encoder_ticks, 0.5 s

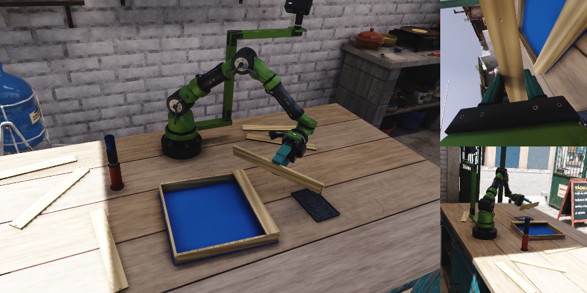R joints -46 45 4 89 -107 114 8, 430 182 165, 51 -82 -25, -15 20 -97, 44. Camera 1088 -319 751, -76 35 -55, 39 92 5
1525,2559,2092,3063,828,3341,2144,44

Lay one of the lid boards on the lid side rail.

1778,2479,2263,3078,1099,3175,2199,34
